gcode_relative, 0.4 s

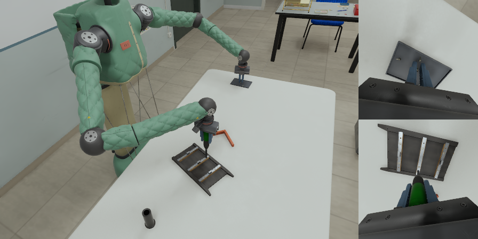R 749 -258 159, -1 0 -100, -100 0 1, 31. L 694 583 15, 0 0 -100, 98 21 0, 9. Camera 1070 -1028 1011, -40 65 -65, 88 46 -8

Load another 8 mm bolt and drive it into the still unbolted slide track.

T1 G91 G1 X0.0 Y0.0 Z0.0 A0.0 B0.0 C0.0 S0.0
T2 G91 G1 X0.0 Y0.0 Z0.0 A0.0 B0.0 C0.0 S9.5
